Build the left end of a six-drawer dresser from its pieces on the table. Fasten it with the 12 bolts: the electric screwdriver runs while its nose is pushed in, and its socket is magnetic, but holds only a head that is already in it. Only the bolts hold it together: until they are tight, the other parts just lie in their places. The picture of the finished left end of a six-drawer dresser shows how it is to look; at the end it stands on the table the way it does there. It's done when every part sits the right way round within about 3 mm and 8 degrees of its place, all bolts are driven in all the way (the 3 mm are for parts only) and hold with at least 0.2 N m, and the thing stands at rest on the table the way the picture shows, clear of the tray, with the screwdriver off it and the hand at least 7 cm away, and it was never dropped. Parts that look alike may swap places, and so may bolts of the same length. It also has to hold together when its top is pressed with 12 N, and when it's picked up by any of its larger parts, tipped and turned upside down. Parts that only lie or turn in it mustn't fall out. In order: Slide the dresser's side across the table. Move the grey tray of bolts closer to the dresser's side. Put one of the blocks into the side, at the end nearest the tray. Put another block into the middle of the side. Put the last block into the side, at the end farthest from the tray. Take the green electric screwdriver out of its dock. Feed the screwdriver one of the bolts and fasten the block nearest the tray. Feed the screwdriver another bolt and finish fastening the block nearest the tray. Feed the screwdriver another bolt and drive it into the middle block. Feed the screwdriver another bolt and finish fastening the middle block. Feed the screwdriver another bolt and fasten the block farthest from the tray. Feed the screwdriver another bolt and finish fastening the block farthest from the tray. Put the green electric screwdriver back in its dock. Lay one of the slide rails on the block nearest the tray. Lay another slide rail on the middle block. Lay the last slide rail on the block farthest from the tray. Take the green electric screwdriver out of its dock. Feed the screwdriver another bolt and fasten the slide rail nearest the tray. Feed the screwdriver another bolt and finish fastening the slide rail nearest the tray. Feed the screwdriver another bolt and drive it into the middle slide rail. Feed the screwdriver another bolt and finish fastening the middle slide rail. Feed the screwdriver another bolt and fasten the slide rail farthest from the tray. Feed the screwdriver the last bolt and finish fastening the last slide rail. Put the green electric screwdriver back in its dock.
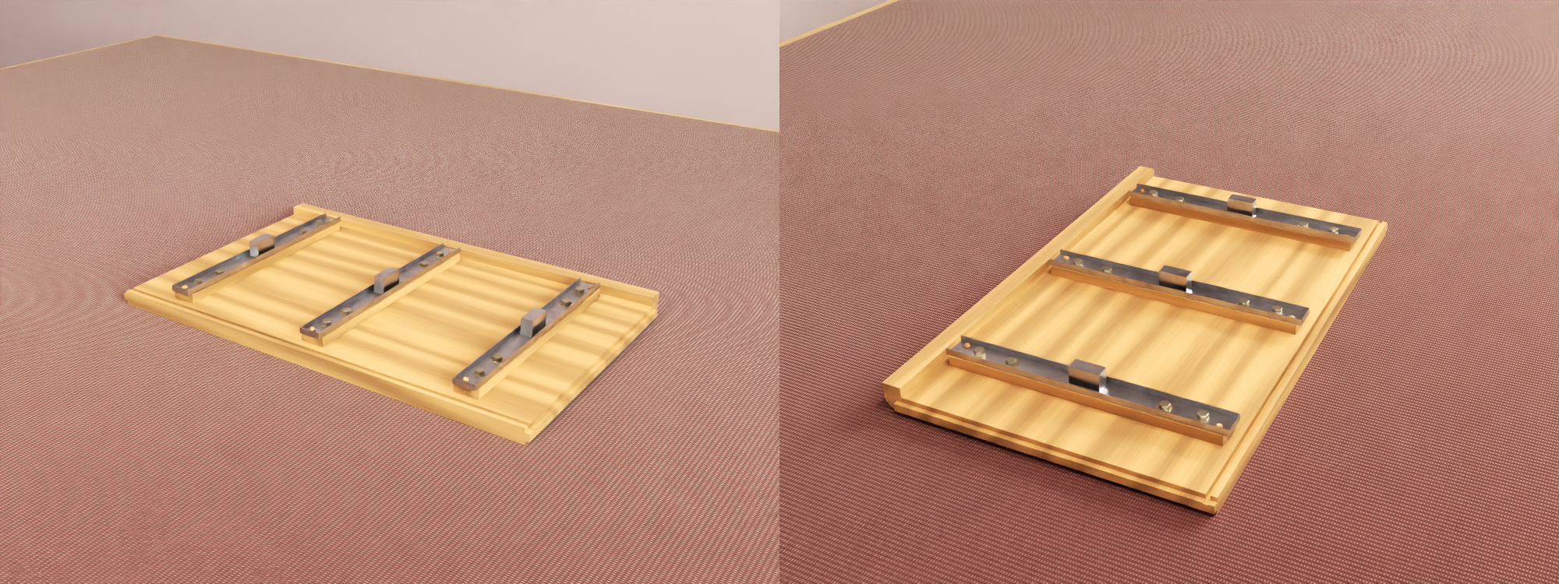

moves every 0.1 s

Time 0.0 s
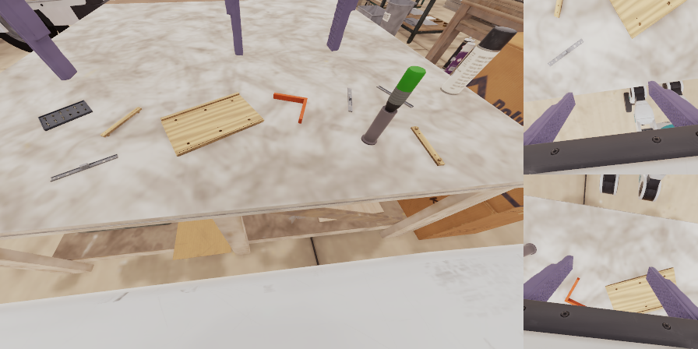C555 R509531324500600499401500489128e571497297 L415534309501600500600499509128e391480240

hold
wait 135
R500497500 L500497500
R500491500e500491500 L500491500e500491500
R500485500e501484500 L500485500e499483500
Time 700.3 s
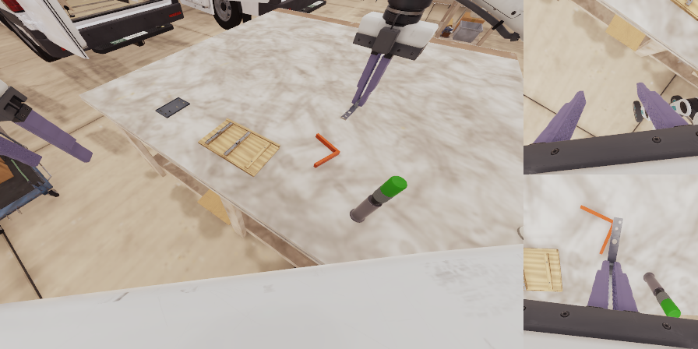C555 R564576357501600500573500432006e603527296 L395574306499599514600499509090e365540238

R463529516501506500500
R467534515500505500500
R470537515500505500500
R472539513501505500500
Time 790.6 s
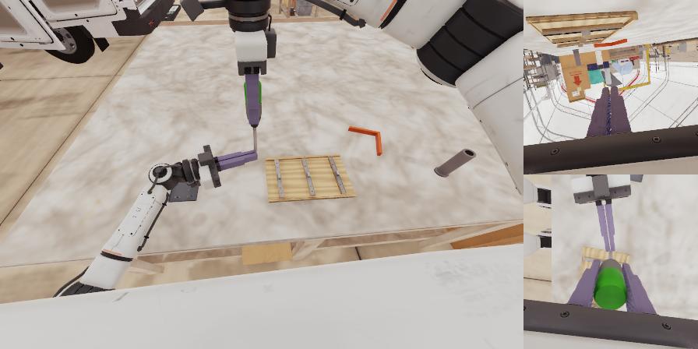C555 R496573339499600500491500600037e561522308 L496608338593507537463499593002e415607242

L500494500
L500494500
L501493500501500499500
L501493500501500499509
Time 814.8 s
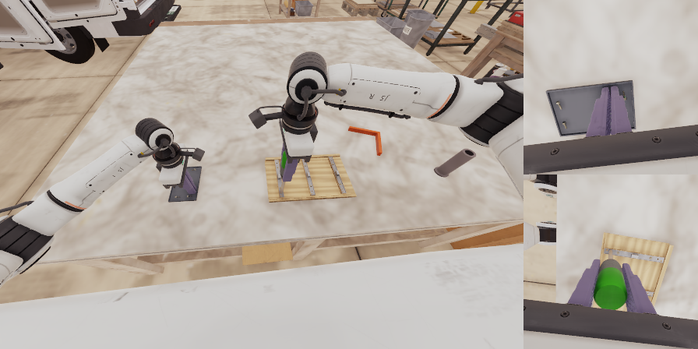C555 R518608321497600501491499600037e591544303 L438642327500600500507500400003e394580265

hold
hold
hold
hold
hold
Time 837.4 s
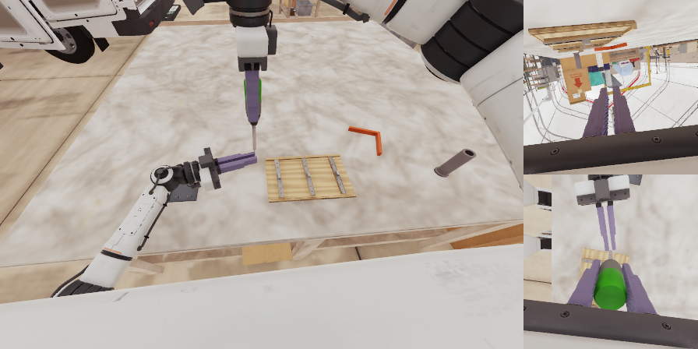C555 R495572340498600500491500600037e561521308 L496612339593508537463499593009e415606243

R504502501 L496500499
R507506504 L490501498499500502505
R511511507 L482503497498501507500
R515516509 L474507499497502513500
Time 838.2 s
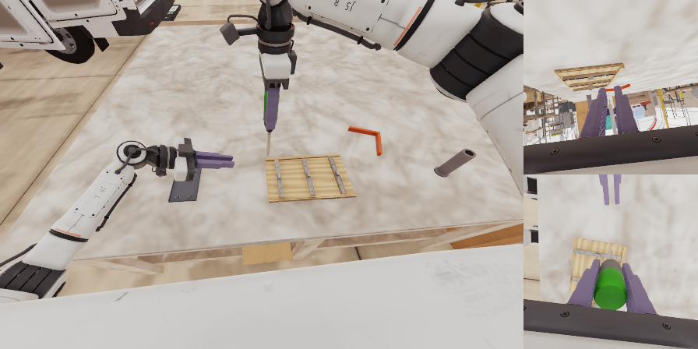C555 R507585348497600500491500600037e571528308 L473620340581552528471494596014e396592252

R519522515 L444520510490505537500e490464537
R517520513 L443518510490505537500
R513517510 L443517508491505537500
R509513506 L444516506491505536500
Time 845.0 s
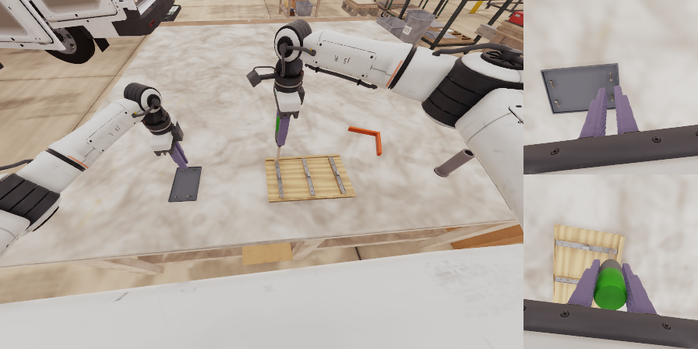C555 R516607354498600501492499600037e576539308 L429633347500600501489499599014e400568278

hold
R501504499
hold
hold
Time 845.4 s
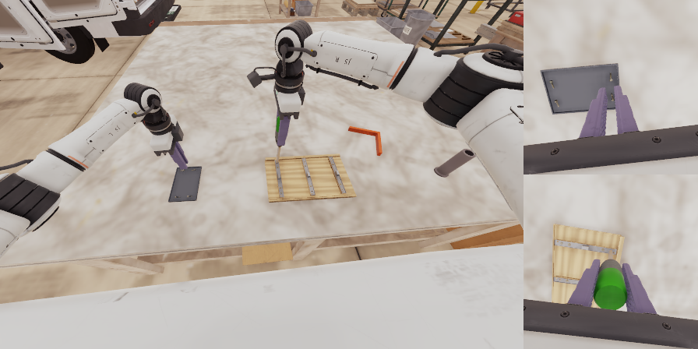C555 R516607354497600501492498600037e576539308 L429633347500600501489499599014e400568278

R500504499
hold
hold
hold
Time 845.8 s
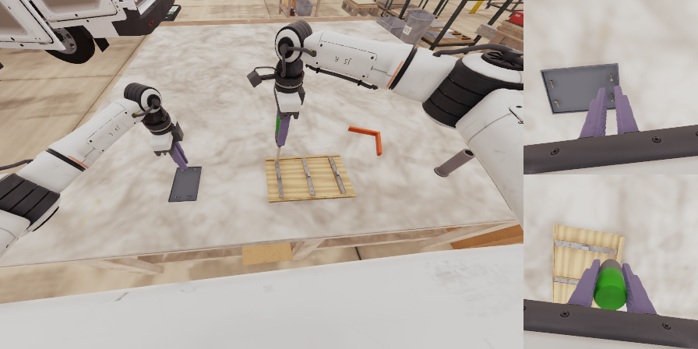C555 R516607354497600501492499600037e576539308 L429633347500600501489499599014e400568278

hold
hold
R500505499
hold
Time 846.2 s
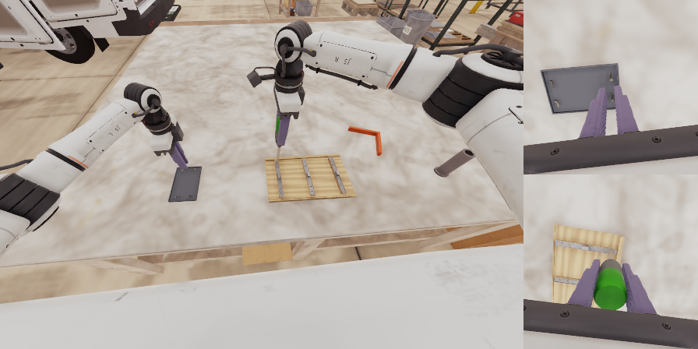C555 R516607354497600501492499600037e576539308 L429633347500600501489499599014e400568278

hold
hold
R501505499
hold
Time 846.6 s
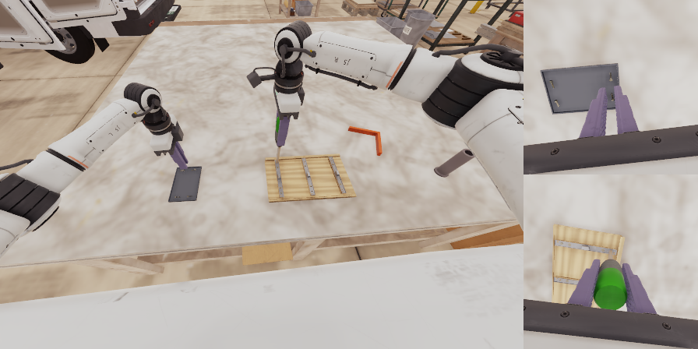C555 R516607354497600501492499600037e576539308 L429633347500600501489499599014e400568278

hold
R500505499
hold
hold
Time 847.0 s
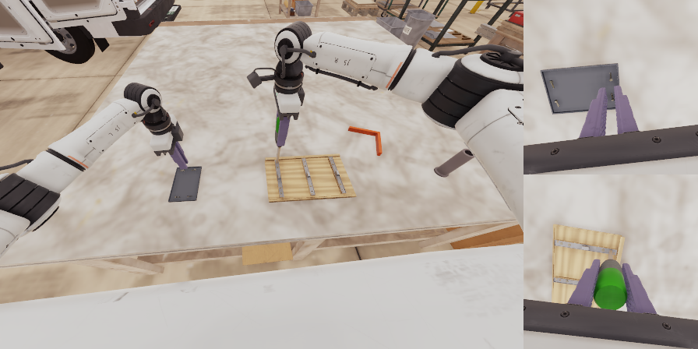C555 R516607354497600501492499600037e576539308 L429633347500600501489499599014e400568278

hold
R500505499
hold
hold
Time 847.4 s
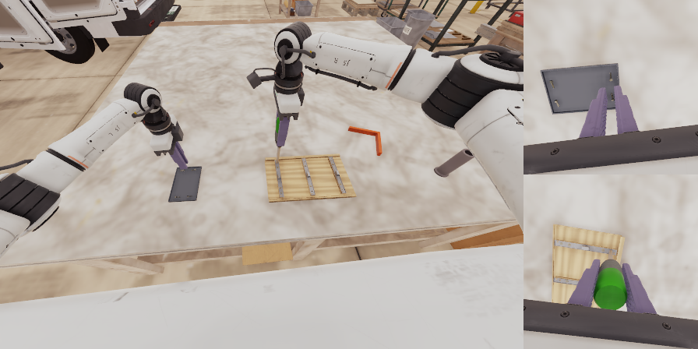C555 R516607354497600501492499600037e576539308 L429633347500600501489499599014e400568278

R501505499
hold
hold
R500505499
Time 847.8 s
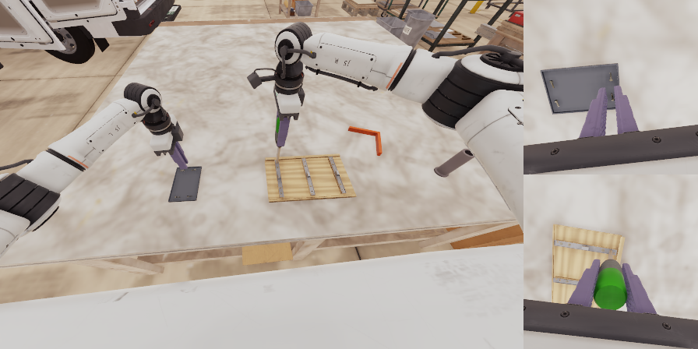C555 R516607354497600501492499600037e576539308 L429633347500600501489499599014e400568278

hold
hold
hold
hold
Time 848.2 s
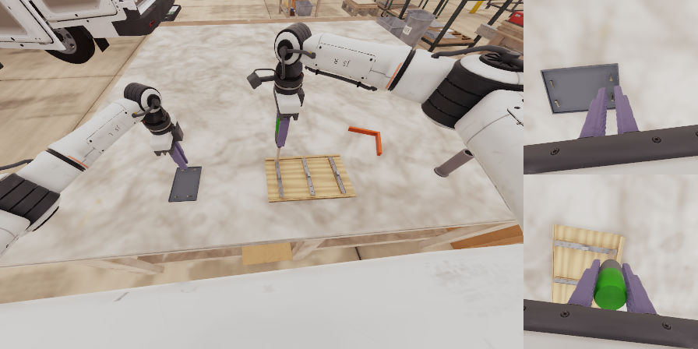C555 R516608354497600501492499600037e576539308 L429633347500600501489499599014e400568278

hold
hold
hold
hold
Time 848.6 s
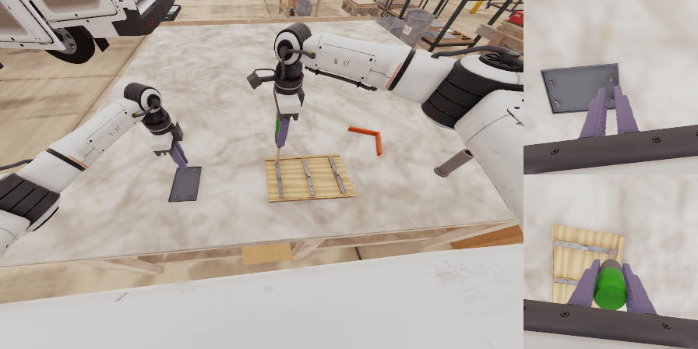C555 R516608354497600501491499600037e576539308 L429633347500600501489499599014e400568278

hold
R500505499
hold
hold
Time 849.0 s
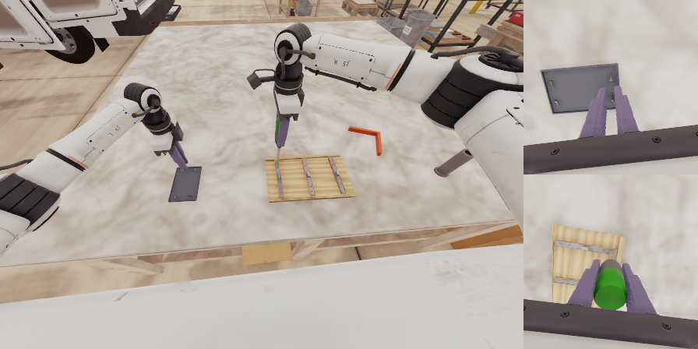C555 R516608354497600501492499600037e576539308 L429633347500600501489499599014e400568278

hold
R501505499
hold
hold
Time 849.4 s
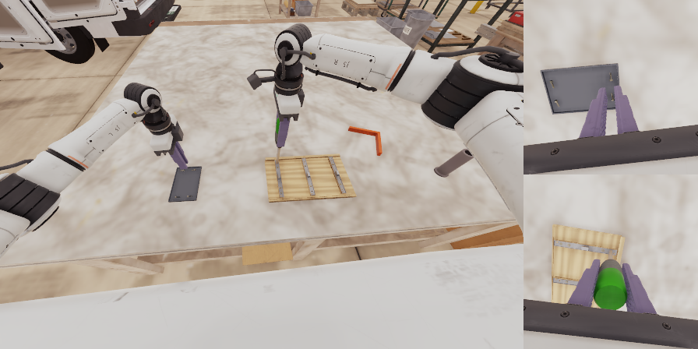C555 R516608354497600501492499600037e576540308 L429633347500600501489499599014e400568278

R500505499 L502502501501500501500
L504505501503500501500
L508510501506500500500
L510513502508500500500
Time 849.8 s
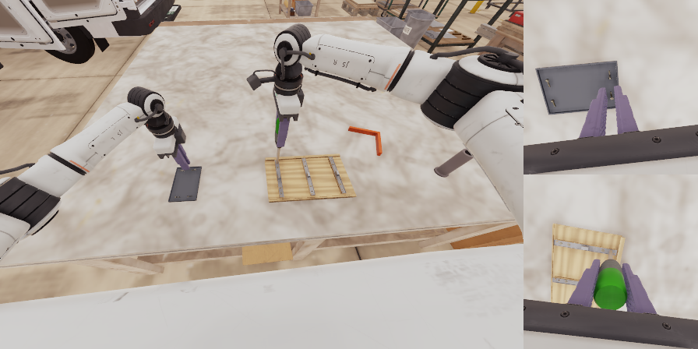C555 R516608354497600501491499600037e576540308 L431635347500600506489494599014e399570276

R501505499 L510513501506500501500
L507511501504500501500
L504509501
L501507500
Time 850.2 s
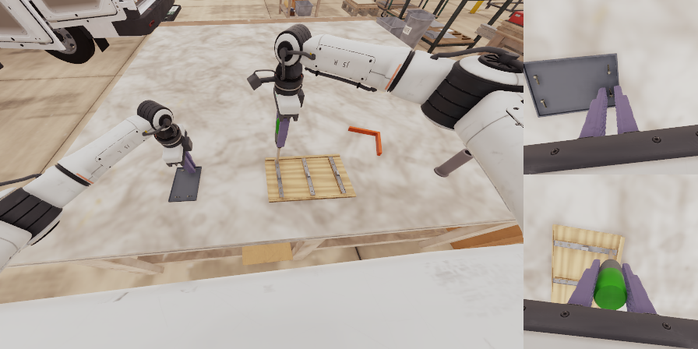C555 R516608354497600501491499600037e576540308 L434640348499599513489487599014e399573274

L500505500
L500504500
hold
L500502500500500500497
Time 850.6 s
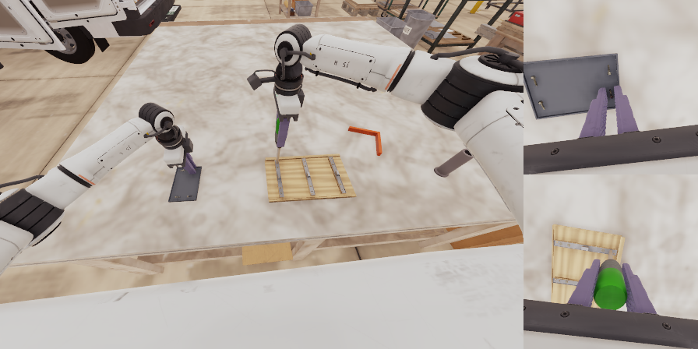C555 R516608355497600501491499600037e576540308 L434641348499599513489487599014e399574274

hold
hold
hold
L500501500500500500497
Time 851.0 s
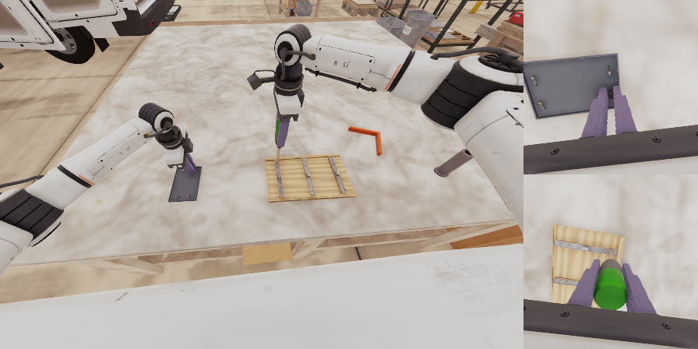C555 R516608355497600501491499600037e576540308 L434641348499599513489487598011e399574274

hold
L500502500500500500497
hold
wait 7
L500501500
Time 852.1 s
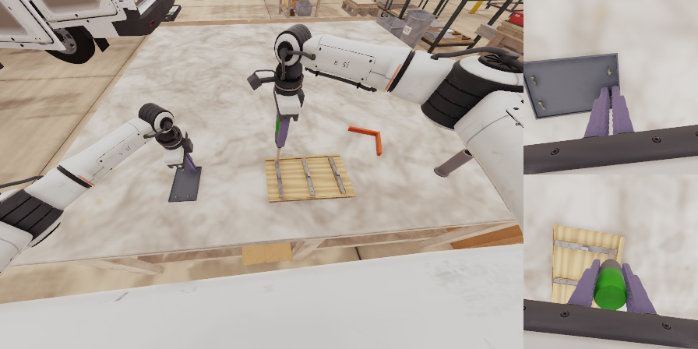C555 R516608355497600501491499600037e576540308 L434641348499599514489486598006e399574274

L500498500
L500497499
L500497498
L500500496
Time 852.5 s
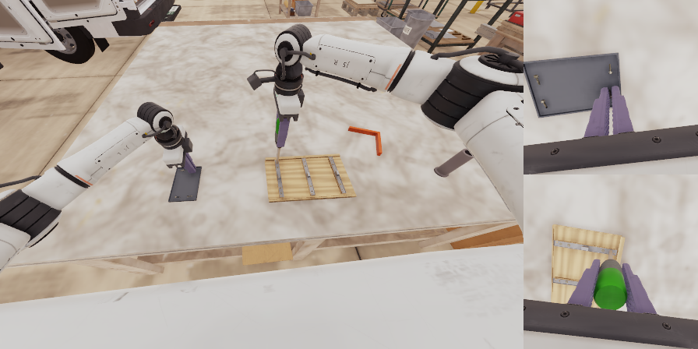C555 R516608354497600501492499600037e576540308 L434640347499599514489486598006e398573274

L500503497
L500504499
hold
L500501501500500500505
hold
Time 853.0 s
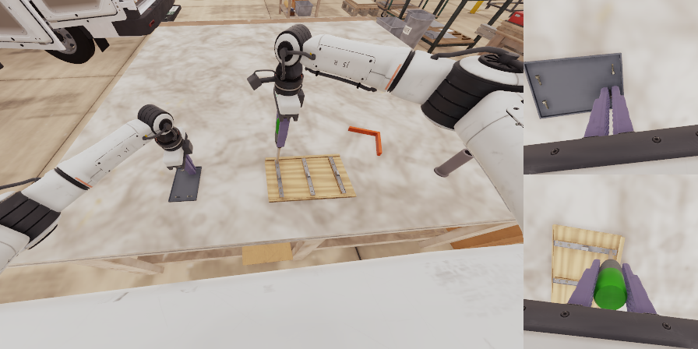C555 R516608355497600501492499600037e576540308 L434641346499599513489487598006e398574273

hold
hold
L499500500499500500500
L498500500497500499500
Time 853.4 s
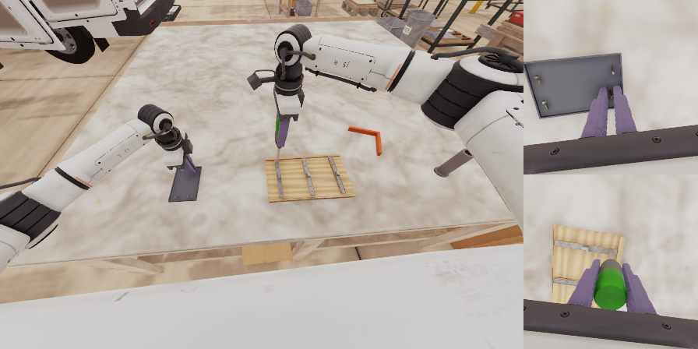C555 R516608355497600501492499600037e576540308 L434641346499599513489487599011e398574273

L496501500495500499500
L496501500493500500500
L497501500492500500500
L498501500
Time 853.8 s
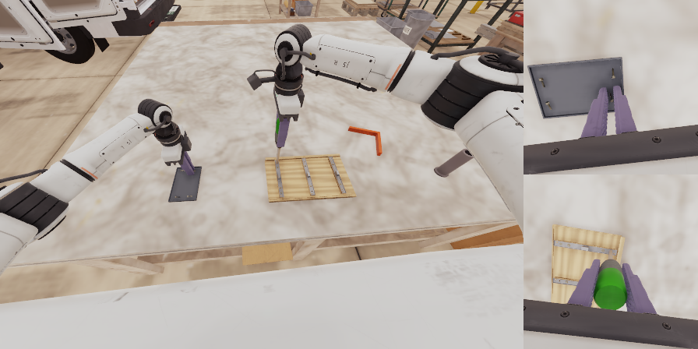C555 R516608354497600501492499600037e576540308 L432641346500600503489497599011e401572277

L500502500498500500500
L500502500499500500489
L500501500
hold
hold
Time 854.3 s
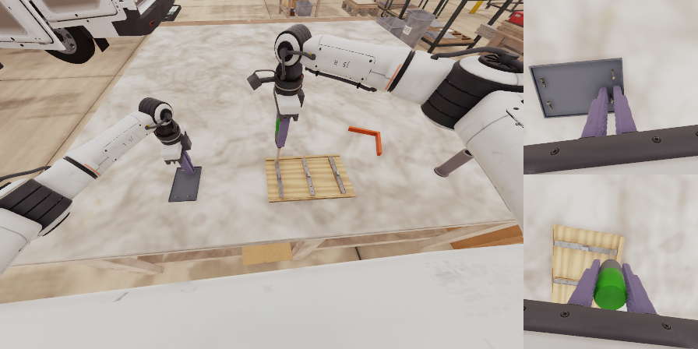C555 R516608354497600501492499600037e576540308 L432642346500600501489499599011e402572278

hold
hold
hold
R500506499
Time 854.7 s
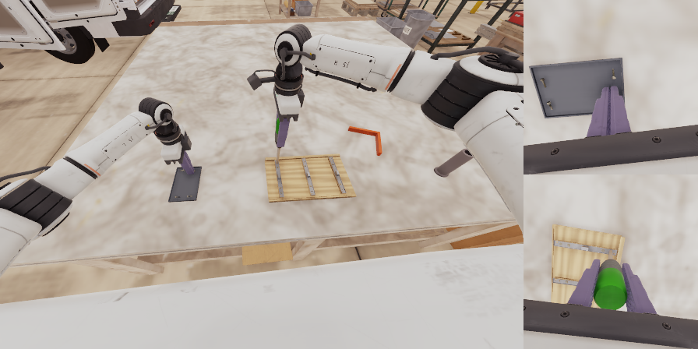C555 R516608355497600501492499600037e576540308 L432642346500600501489499599002e402572278

hold
hold
hold
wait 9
R501503499
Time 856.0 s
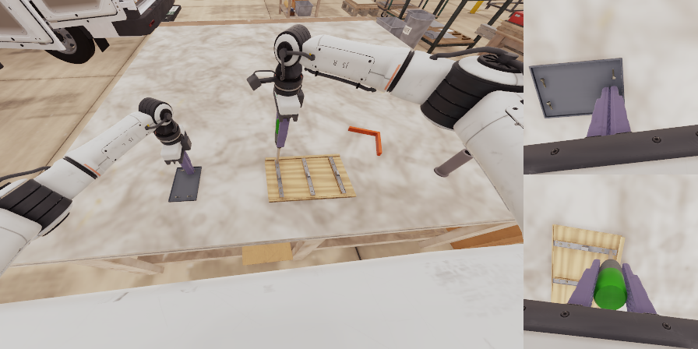C555 R516608355497600501492499600037e576540308 L432642346500600501489499599002e402572278

R501498499
R500496499
R500498499
hold
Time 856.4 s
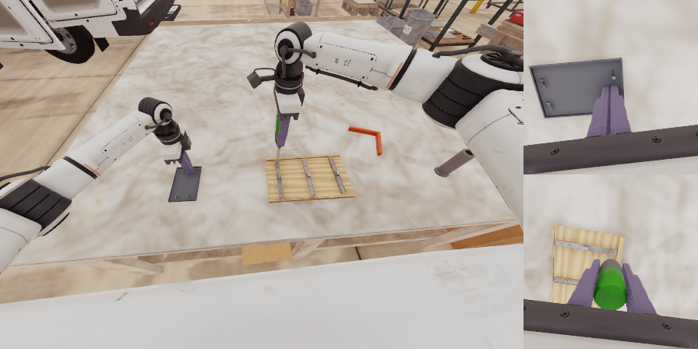C555 R516607354497600501491499600037e576539308 L432642346500600501489499599002e402572277

hold
hold
hold
hold
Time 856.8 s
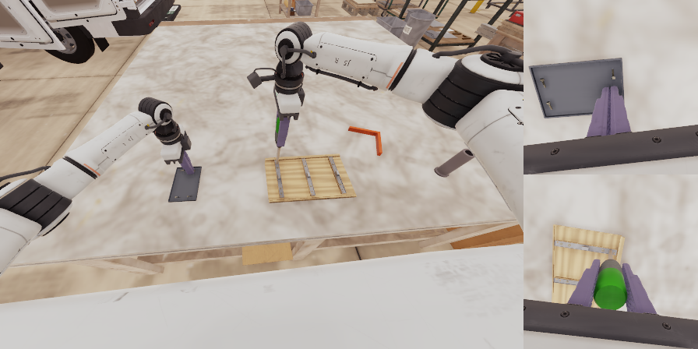C555 R516607354497600500492499600037e576539308 L432642346500600501489499599002e402572277

hold
hold
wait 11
R501498494505500500500
R502498486512500500500
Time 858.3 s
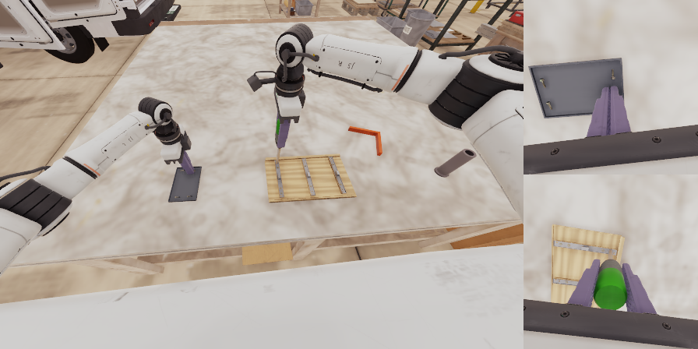C555 R516607352497600507492492599037e578539307 L432642346500600501489499599002e402572277

R502499481516500501500
R502500480516500501500
R501502480515500500500 L500499500
R501504481515500500500 L500497500
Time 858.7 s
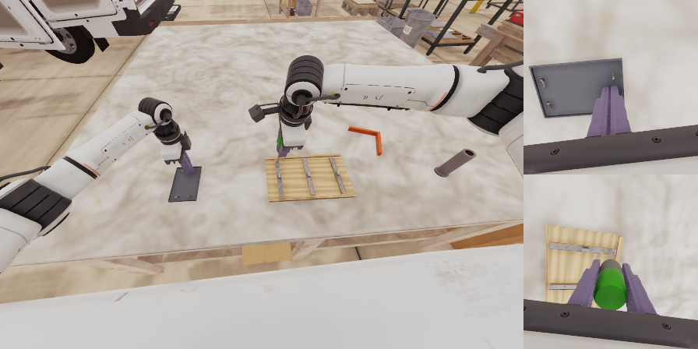C555 R517608344495594534492465594037e591539303 L432642346500600501489499599002e402572277

R501500485510500500500 L504492500501500498500
R500492491 L508486499502499495500e495502495
R497483496498500499500 L516485498503498489500
R493475496496500499500 L526485496504498483500
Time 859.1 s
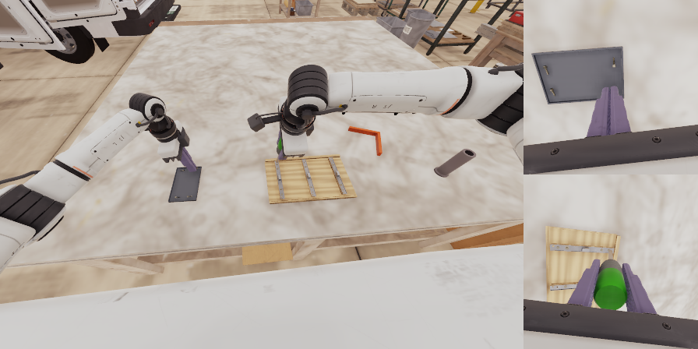C555 R516604341495592538492462592037e592538302 L438636345512599505487497599002e400573275

R487468496493500499500 L536485495506497476500
R480463497490500500500 L543487495507496470500
R475461498487500500500 L547487495508496467500
R472460500485500499500 L548485495509496466500
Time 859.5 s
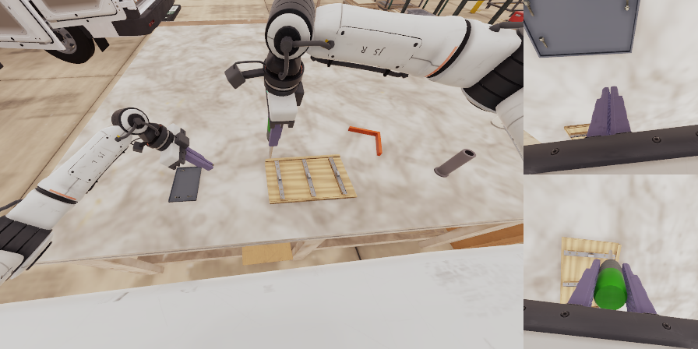C555 R507588339496598520492479597037e583530306 L457630343553583517479494598002e394580265

R472462501486500499500 L548483494509496465500
R475465501487500499500 L547481494509495465500
R481472500490500500500 L547481494509495466500e519536468
R487481500494500500500 L546482494509496467500
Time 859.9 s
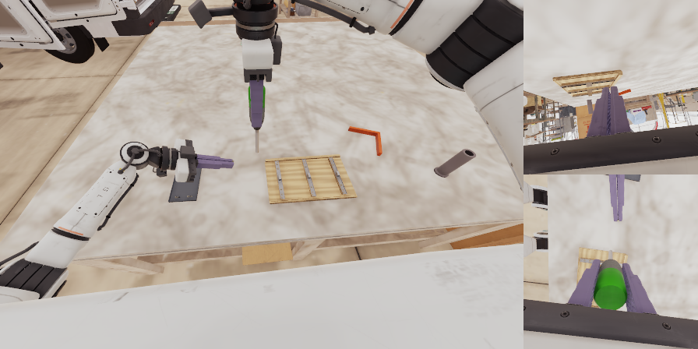C555 R497574339497600502492498600037e565523308 L478621340585542530469495595002e397594250

R494490500 L541482495508496470500
R498496500500500500500 L534483496506496475500
R500499500 L526486498504497483500
L518489500503499490500
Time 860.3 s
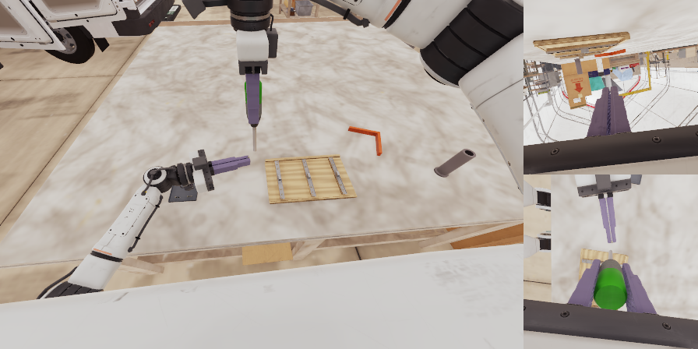C555 R496573340497600501491499600037e562522308 L491614339592510537463498593002e410605242

L511492501501500495500
L506496500500500498500
L503498500
L501499500
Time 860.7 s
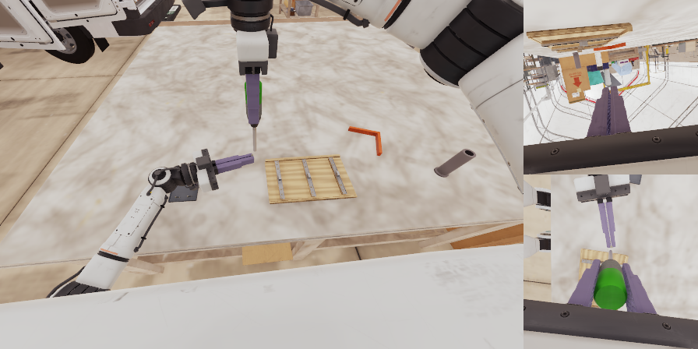C555 R496573340497600501491499600037e562522308 L494612339593507537463499593002e413606242

hold
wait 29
L500499500500500500509
L502497499
L505494499
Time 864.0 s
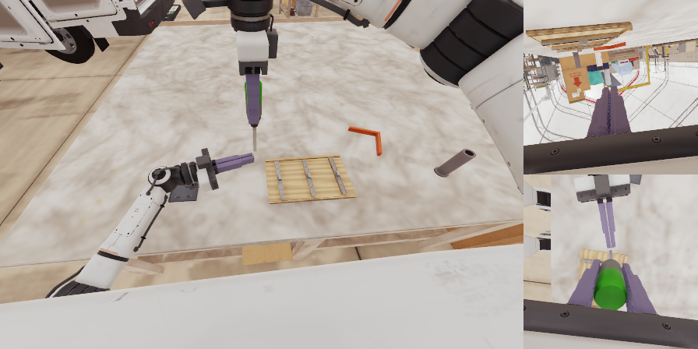C555 R496573340497600501492499600037e562522308 L494612339593507537463499593002e413606242

L506492499
L505491500
L503492500
L501493500
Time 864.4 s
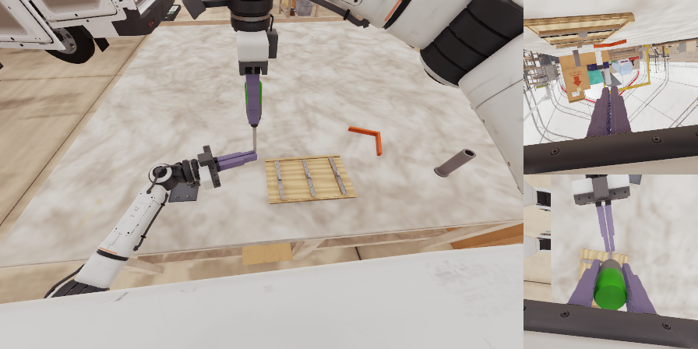C555 R496573340497600501492499600037e562522308 L496608339593507537463499593002e413606243

L500494500
L499493500
L500492500
L500492500
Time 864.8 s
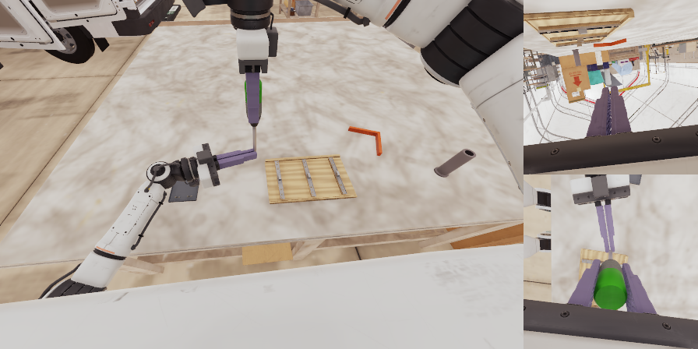C555 R496572340497600501492499600037e562522308 L496606339593508537463499593002e411605243

L500492500
L500493500
R500504500 L501495500501500499509
R500503500 L501496500
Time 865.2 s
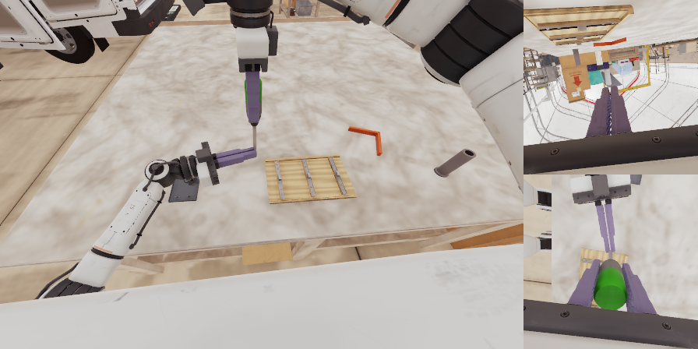C555 R496572339497600501491499600037e562522308 L496605339592508537463499593003e411605243

hold
hold
hold
hold
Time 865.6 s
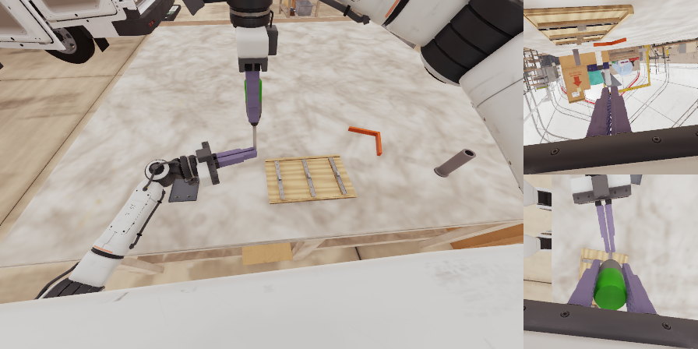C555 R496572339497600501491499600036e562522308 L496605339593509537463498593003e411604244

R500499500500500500500 L500500500500500500500
hold
hold
hold
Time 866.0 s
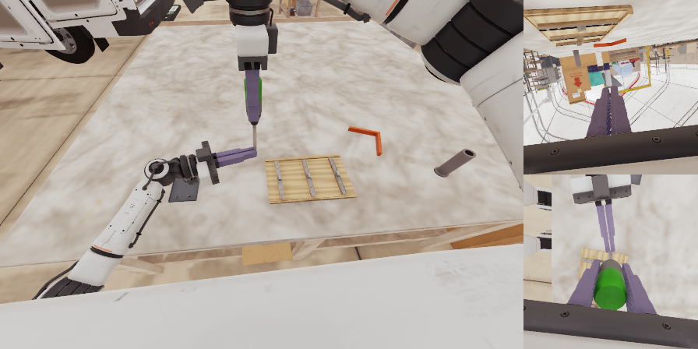C555 R496571340498600501491499600037e562521308 L496605339593509537463498593002e410604244

hold
hold
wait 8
L500500500
L500503499
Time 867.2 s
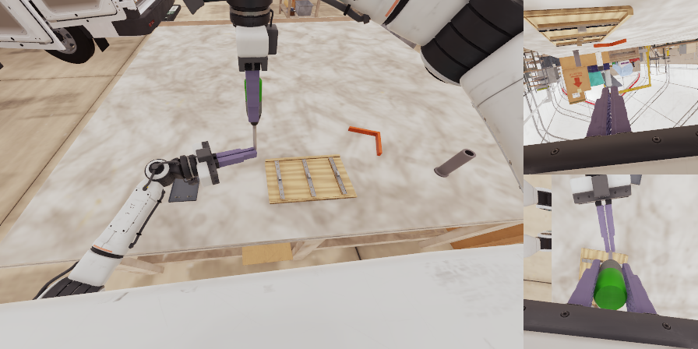C555 R496571340498600501491499600037e562521308 L496605339593509537463498593002e411604244

L500504499
hold
R500498500 L500503500499500500514
L500503500499500500507
